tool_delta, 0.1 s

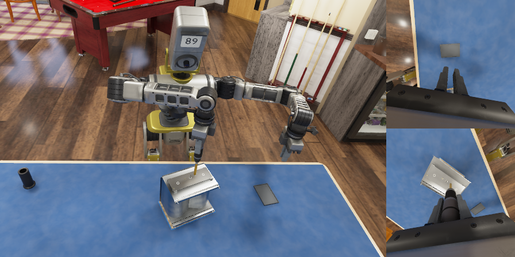R 91 650 689, 0 100 0, 26 0 96, 30. L 457 738 763, 0 100 0, -1 0 -100, 13. Base. Camera 1759, 7 63 77, 99 -11 0

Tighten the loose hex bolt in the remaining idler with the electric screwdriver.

R500500503500500500490 L500500500 B500500500
